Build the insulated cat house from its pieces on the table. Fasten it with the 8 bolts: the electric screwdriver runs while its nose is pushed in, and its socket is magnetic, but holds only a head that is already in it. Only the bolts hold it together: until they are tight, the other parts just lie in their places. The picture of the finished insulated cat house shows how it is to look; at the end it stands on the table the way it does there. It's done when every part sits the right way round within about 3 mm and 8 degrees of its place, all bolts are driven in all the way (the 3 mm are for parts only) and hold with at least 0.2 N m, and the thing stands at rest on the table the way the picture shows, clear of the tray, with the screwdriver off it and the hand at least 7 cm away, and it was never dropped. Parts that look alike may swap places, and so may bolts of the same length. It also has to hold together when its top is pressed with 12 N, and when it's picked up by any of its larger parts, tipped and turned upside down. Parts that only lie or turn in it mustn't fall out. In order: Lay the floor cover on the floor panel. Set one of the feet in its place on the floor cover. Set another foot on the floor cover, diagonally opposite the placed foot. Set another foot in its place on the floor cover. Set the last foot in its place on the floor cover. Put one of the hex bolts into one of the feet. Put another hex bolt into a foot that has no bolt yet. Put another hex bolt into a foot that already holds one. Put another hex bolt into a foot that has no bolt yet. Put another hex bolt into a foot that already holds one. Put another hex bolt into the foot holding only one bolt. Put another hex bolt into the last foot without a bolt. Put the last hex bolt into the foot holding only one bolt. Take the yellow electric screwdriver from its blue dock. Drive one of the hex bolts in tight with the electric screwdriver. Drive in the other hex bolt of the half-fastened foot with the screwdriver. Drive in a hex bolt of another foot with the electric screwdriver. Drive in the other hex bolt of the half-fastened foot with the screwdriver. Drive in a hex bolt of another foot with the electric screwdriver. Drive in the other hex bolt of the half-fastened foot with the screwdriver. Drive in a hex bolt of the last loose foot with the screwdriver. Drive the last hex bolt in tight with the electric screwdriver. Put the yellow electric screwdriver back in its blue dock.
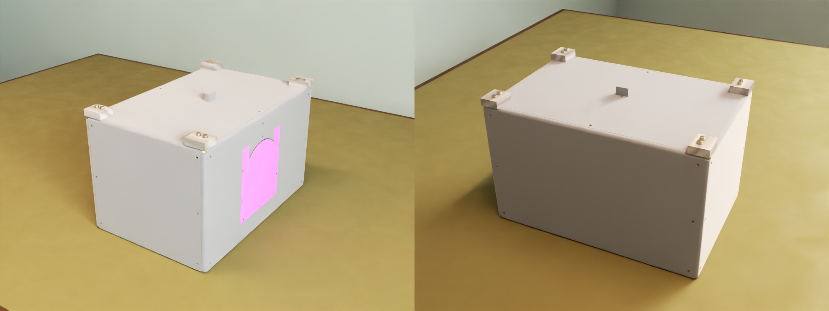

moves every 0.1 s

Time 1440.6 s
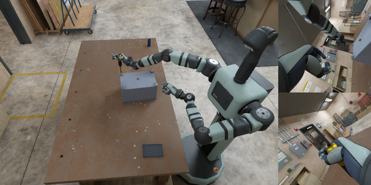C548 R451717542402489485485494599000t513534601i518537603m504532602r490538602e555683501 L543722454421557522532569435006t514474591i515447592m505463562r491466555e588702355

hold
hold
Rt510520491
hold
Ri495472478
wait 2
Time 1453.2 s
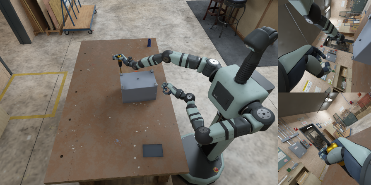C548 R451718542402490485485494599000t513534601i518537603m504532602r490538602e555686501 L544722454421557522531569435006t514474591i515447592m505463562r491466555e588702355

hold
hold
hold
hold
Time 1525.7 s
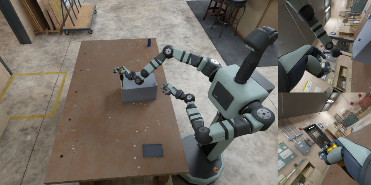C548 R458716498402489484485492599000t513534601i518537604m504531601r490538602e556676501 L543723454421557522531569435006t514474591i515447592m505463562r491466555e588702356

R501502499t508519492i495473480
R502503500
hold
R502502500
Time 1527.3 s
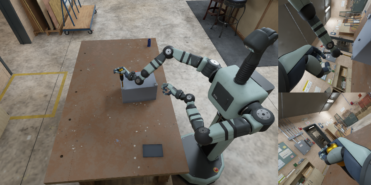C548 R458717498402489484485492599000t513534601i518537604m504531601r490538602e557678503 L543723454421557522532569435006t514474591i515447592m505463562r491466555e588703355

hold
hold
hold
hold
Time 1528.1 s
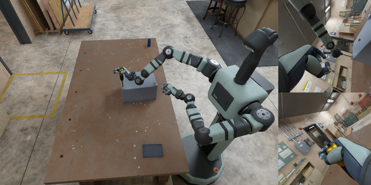C548 R458717498402489484485492599000t513534601i518537604m504531601r490538602e557678503 L543723454421557522531569435006t514474591i515447592m505463562r491466555e588703355

hold
R502503500
hold
hold
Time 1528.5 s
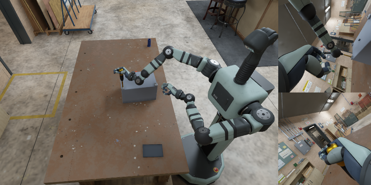C548 R458717498402489484485492599000t513534601i518537604m504531601r490538602e557678503 L543723454421557522531569435006t514474591i515447592m505463562r491466555e588703355

hold
hold
R501503500
hold
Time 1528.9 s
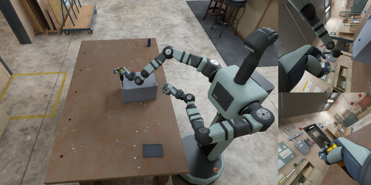C548 R458717498402489484485492599000t513534601i518537604m504531601r490538602e557678503 L543723454421557522531569435006t514474591i515447592m505463562r491466555e588703355

hold
hold
R502503500
hold
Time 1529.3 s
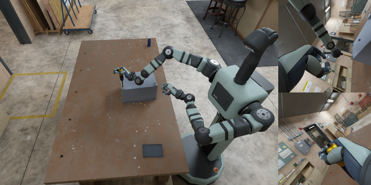C548 R458717498402489484485492599000t513534601i518537604m504531601r490538602e557679503 L543723454421557522531569435006t514474591i515447592m505463562r491466555e588703355

hold
hold
R502503500
hold
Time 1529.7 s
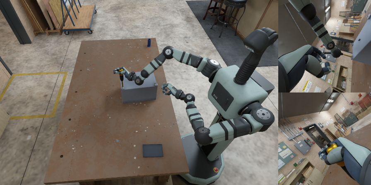C548 R458717498402489484485492599000t513534601i518537603m504531601r490538602e557679503 L543723454421557522531569435006t514474591i515447592m505463562r491466555e588703355

hold
hold
R502503499
hold
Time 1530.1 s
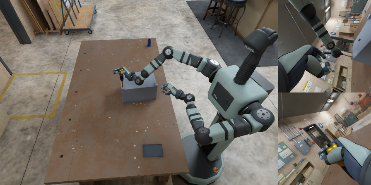C548 R458718498402489484485492599000t513534601i518537603m504531601r490538602e557679503 L543723454421557522531569435006t514474591i515447592m505463562r491466555e588703355

hold
R502503500
hold
hold
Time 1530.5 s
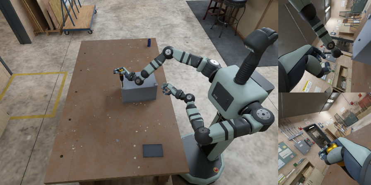C548 R458718498402489484485492599000t513534601i518537603m504531601r490538602e557679503 L543723454421557522531569435006t514474591i515447592m505463562r491466555e588703355

hold
R502503500
hold
Ri495472479
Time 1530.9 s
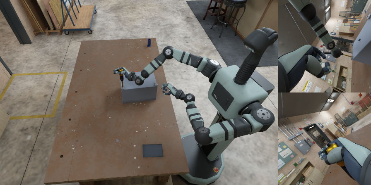C548 R458718498402489484485492598000t513534601i518537604m504531601r490538602e557679503 L544723454421557522531569435006t514474591i515447592m505463562r491466555e588703355

Ri495473480
hold
R502503500
hold
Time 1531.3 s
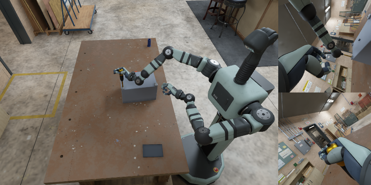C548 R458718498402489484485492599000t513534601i518537604m504531601r490538602e557679502 L543723454421557522531569435006t514474591i515447592m505463562r491466555e588703355

hold
hold
hold
hold
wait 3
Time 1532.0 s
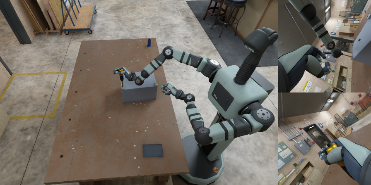C548 R458718498402489484485492599000t513534601i518537604m504531601r490538602e557679502 L544723454421557522531569435006t514474591i515447592m505463562r491466555e588703355

hold
hold
hold
hold
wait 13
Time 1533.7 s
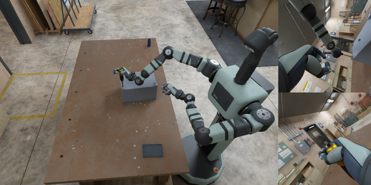C548 R458718498402489484485492599000t513534601i518537604m504531601r490538602e557679502 L543723454421557522531569435006t514474591i515447592m505463562r491466555e588703355

hold
hold
hold
hold
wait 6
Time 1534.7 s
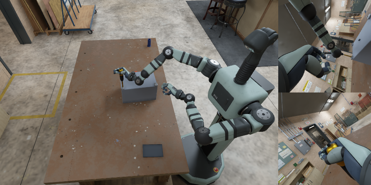C548 R458718498402489484485492599000t513534601i518537604m504531601r490538602e557679502 L543723454421557522531569435006t514474591i515447592m505463562r491466555e588703355

hold
hold
hold
hold
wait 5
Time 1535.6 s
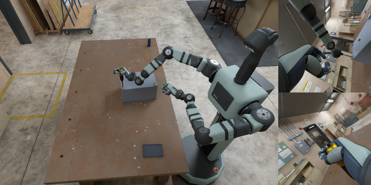C548 R458718498402489484485492599000t513534601i518537604m504531601r490538602e557679502 L544723454421557522531569435006t514474591i515447592m505463562r491466555e588703355

Rt507519492
hold
hold
Rt508519491
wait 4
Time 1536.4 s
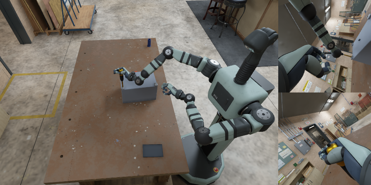C548 R458718498402489484485492599000t513534601i518537604m504531601r490538602e557679503 L544723454421557522531569435006t514474591i515447592m505463562r491466555e588703355

hold
hold
hold
hold
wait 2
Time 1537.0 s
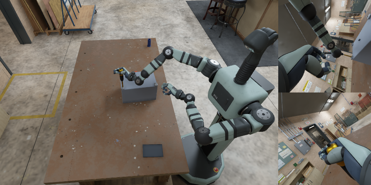C548 R458718498402489484485492599000t513534601i518537604m504531601r490538602e557679503 L544723454421557522531569435006t514474591i515447592m505463562r491466555e588703355

hold
hold
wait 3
R502501500
R502498500
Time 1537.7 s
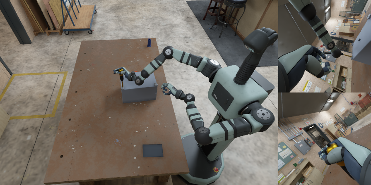C548 R458718498402489484485492599000t513534601i518537604m504531601r490538602e557679503 L543723454421557522531569435006t514474591i515447592m505463562r491466555e588703355

R502495501i495473480
R502492500i495472479
R502488499i495472478
R503485496
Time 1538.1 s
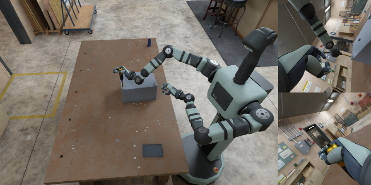C548 R457715498402489484485492599000t513534601i518537604m504531601r490538602e557677503 L543723454421557522532569435006t514474591i515447592m505463562r491466555e588703355

R505489494i495472479
R504493492i495472478
R502496493
R502498495i495472479
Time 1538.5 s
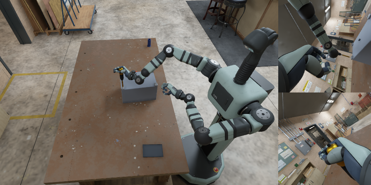C548 R458713496402488484485492599000t513534601i518537603m504531601r490538602e558676504 L543723454421557522532569435006t514474591i515447592m505463562r491466555e588703355

R502499498
hold
Ri495473480
hold
Rt507518492
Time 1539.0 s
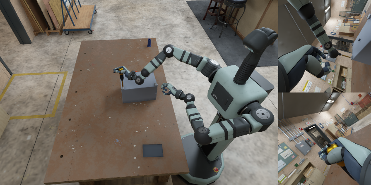C548 R458713496402488484485492599000t513534601i518537604m504531601r490538602e558676504 L543723454421557522532569435006t514474591i515447592m505463562r491466555e588703355

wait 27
Ri495473480
hold
hold
hold
hold
hold
hold
hold
hold
hold
hold
hold
hold
hold
hold
hold
hold
hold
R502499499 L502501499
R502502499 L502503499
R502504499 L502506499
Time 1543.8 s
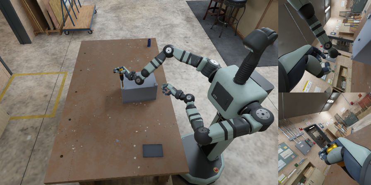C548 R458713496402488484485492599000t513534601i518537604m504531601r490538602e557676503 L543724454421557522532569435006t514474591i515447592m505463562r491466555e588703355

hold
hold
R502499500
hold
L502500500
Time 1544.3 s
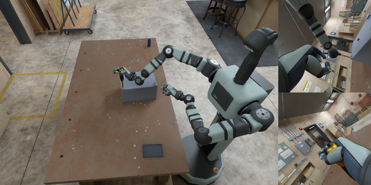C548 R458715496402488484485492599000t513534601i518537604m504531601r490538602e557677503 L543725454421557522531569435006t514474591i515447592m505463562r491466555e588704356

R502499499
hold
L502499499
Le500504499
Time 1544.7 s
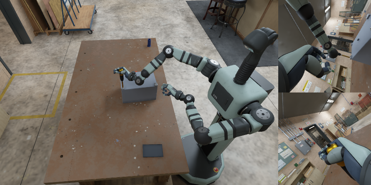C548 R458715496402489484485492599000t513534601i518537604m504531601r490538602e557677503 L543725454421557522532569435006t514474591i515447592m505463562r491466555e588704356

hold
hold
hold
hold
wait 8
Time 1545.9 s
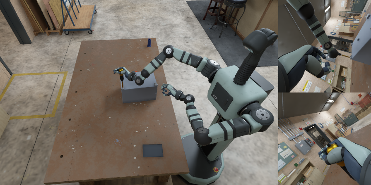C548 R458715496402489484485492599000t513534601i518537604m504531601r490538602e557677503 L543725454421557522532569435006t514474591i515447592m505463562r491466555e588704356

hold
hold
hold
hold
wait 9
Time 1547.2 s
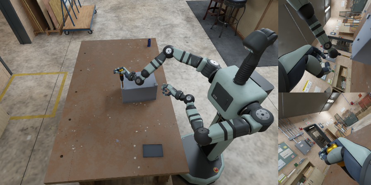C548 R458715496402489484485492599000t513534601i518537603m504531601r490538602e557677503 L543725454421557522532569435006t514474591i515447592m505463562r491466555e588704356

hold
hold
hold
hold
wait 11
